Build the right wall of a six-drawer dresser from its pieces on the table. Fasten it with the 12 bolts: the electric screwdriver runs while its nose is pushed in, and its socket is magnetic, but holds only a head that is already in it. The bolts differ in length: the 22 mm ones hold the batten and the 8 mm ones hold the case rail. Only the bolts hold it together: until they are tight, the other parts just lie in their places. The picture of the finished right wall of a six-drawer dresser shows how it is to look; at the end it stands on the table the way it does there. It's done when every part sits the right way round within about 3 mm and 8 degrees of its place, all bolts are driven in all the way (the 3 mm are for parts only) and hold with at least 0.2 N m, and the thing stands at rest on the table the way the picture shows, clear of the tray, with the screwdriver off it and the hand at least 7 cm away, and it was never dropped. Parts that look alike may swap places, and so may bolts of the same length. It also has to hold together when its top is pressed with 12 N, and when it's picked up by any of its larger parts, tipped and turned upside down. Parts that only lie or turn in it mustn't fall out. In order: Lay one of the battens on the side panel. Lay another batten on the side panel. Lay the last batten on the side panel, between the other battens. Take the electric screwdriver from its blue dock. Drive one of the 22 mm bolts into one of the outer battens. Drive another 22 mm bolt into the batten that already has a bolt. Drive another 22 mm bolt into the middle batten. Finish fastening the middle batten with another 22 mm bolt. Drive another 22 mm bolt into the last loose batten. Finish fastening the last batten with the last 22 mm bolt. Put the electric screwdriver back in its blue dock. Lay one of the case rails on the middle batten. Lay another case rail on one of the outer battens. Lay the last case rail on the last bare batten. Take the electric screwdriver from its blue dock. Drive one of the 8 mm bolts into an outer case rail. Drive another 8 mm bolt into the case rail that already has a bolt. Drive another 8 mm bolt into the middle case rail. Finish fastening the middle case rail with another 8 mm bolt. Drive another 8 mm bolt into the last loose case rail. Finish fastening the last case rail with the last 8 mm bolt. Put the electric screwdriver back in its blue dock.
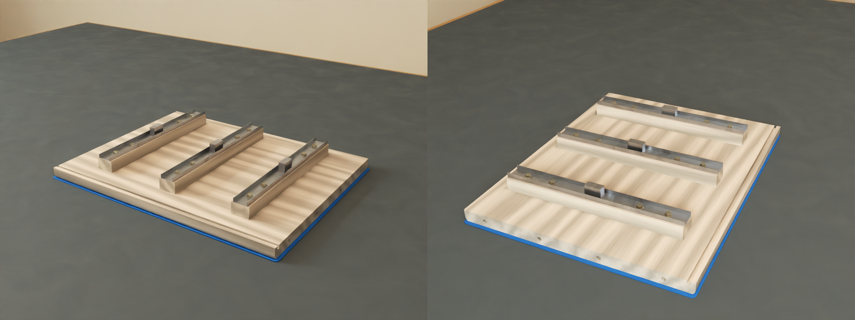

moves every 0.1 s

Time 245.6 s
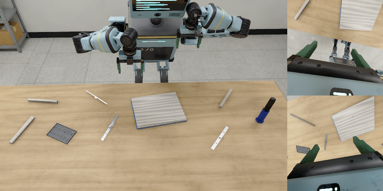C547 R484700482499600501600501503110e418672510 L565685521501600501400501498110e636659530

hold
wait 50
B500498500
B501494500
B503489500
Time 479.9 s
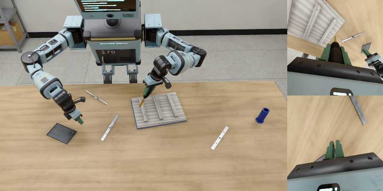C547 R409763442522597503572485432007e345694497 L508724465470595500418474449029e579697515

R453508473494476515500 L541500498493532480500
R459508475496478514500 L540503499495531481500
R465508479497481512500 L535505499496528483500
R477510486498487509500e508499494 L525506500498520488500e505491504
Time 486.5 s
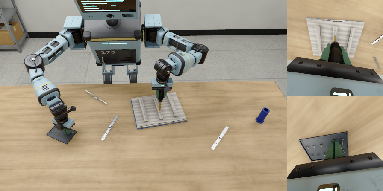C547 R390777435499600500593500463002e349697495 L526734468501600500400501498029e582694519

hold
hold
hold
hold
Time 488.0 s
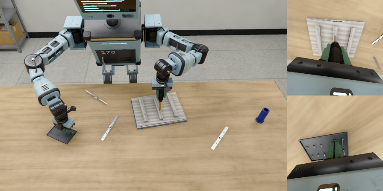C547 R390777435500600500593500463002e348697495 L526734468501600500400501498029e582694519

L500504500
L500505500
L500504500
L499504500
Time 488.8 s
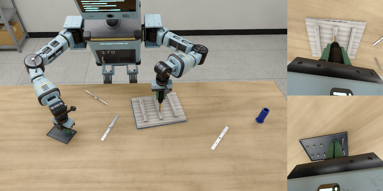C547 R390777435500600500593500463002e348697495 L526737468501600501400501498029e582696519

hold
hold
L500504499
hold
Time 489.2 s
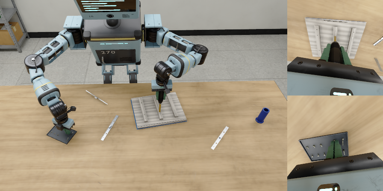C547 R390777435500600501593500463002e349697495 L526737468501600501400501498029e582696519

hold
hold
L500504500
hold
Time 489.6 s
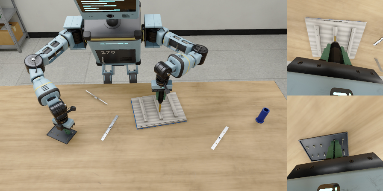C547 R390777435500600501593500463002e349697495 L526738468501600501400501498029e582696519

hold
hold
hold
Le494534498
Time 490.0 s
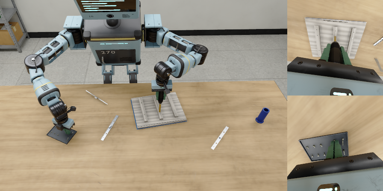C547 R390777435500600501593500463002e349697495 L526738468501600501400501498029e582696519

hold
hold
hold
R501494500
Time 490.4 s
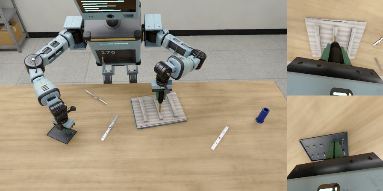C547 R390777435500600501593500463002e349697495 L526738468501600501400501498029e581704518

R503483500500501499500 L500504499
R513472505501507494500 L500504500
R526468514502515489500 L500504500499500500500
R537469521504521484500
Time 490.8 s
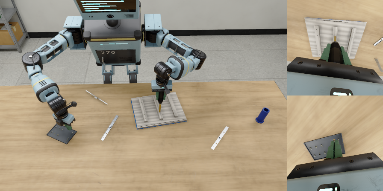C547 R396767438508600501588494453002e346694496 L526738468501600501400501498029e581704518

R542472523505524481500
R546478523507525480500
R549483524510526479500e492502506
R550489525512526479500 L500504499
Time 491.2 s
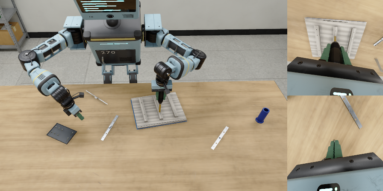C547 R416757448537593503560479423002e341693500 L526738468501600501400501498029e581704518

R550495525514525478500
R550502525516524478500
R547507524518523479500 L500504500
R543510523517520481500e501521502
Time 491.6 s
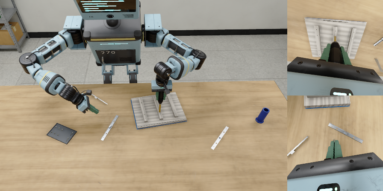C547 R437756458564577504523486404002e340700501 L526738468501600501400501498029e581704518

R539513520515517483500
R531512513511511488500 L500504499
R523511507506505493500
R514507503502502497500
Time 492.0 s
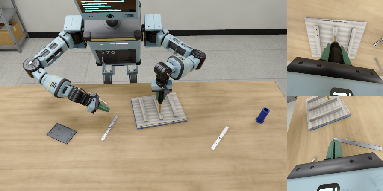C547 R451761464578563504504500400002e342708501 L526738468501600501400501498029e581705518

hold
L500504500
hold
hold
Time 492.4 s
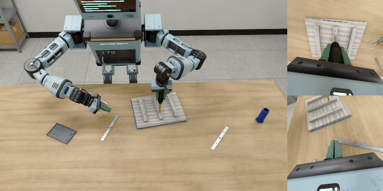C547 R452761465578562503503501400002e343709501 L526738468501600500400501498029e581705518

hold
L500504499
hold
hold
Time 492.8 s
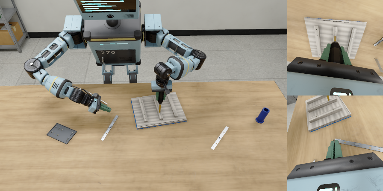C547 R452761465578563503504501400002e343709501 L526738468501600501400501498029e581705518

hold
L500504500
hold
hold
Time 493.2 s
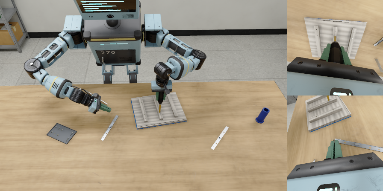C547 R452761465578563503504501400002e343709501 L526739468501600500400501498029e581705518

L500504499
hold
hold
hold
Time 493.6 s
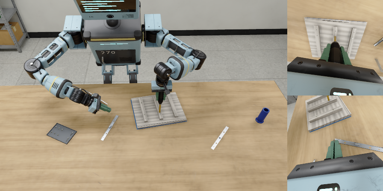C547 R452761465578563503504501400002e343709501 L526739468501600501400501498029e581705518

L500504500
hold
hold
L500504499
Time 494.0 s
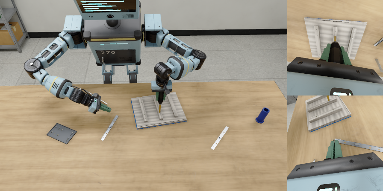C547 R452761465578563503504501400002e343709501 L526739468501600500400501498029e581705518

hold
hold
hold
L500504500
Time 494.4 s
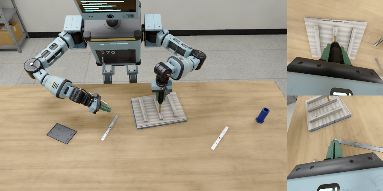C547 R452761465578563503504501400002e343709501 L526739468501600501400501498029e581705518

hold
L500504499
hold
hold
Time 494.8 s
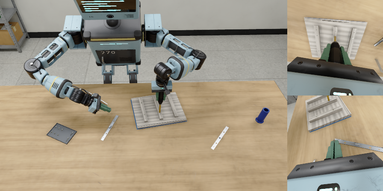C547 R452761465578563503504501400002e343709501 L526739468501600501400501497029e581705518

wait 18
L500503500
L500494500e502492501
L499483500499500501500e503483500
L491472500499500505500e502476498
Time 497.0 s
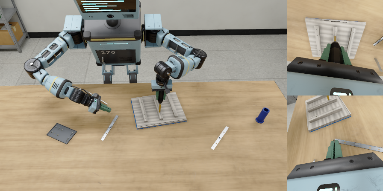C547 R452762464578563503504501400002e343709501 L526736468501600500400501498029e581701518

L481468500500500510500e499479496
R500499500 L466476499500500516500
L453489498499500522500
L446500497499500526500
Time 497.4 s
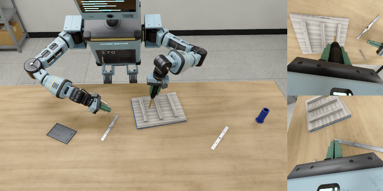C547 R452761465578563503504501400002e343709501 L512727468479598499402479498029e580698516

L445502496499500527500
L446505497499500526500
L448508498499500525500
L454510499499500521500
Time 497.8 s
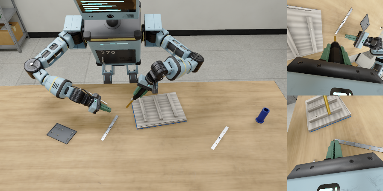C547 R452761465578563503504501400002e343709500 L489729466444583498417444498029e577709515

L463512499499500517500
L474512498499500511500
L484511498500500505500
L492507499500500502500
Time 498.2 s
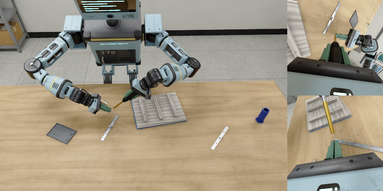C547 R452761465578563503504501400002e343709500 L477734466431572498428430498029e573717514

hold
hold
hold
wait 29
R501500500
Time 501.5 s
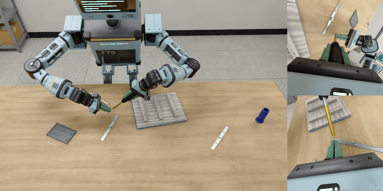C547 R452761465578563503504501400002e343709500 L477734466430571498429430498029e573717514

R504499499
R506498499
R505498499
R502497499
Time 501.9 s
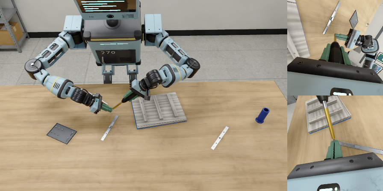C547 R454761464578563503504501400002e344708499 L477735466430571498429430498029e573717514

R502497500
R503497501
R503499501
R503500501
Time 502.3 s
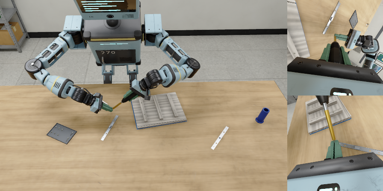C547 R455760464578563503504501400002e345708499 L477734466430571498429430498029e573717514

R503500499
hold
R502499500499500501500
R502499501499500503500 L498500501502499501500
